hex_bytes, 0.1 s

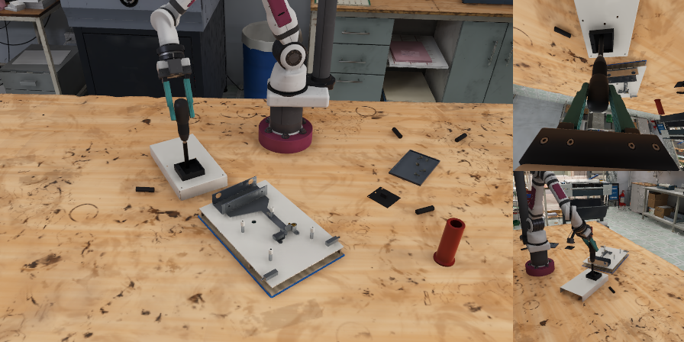R -188 604 1058, 17 82 -54, 95 0 31, 37. Camera 815, 0 60 80, 100 0 0

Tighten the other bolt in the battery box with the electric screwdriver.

800800800800800800AA4
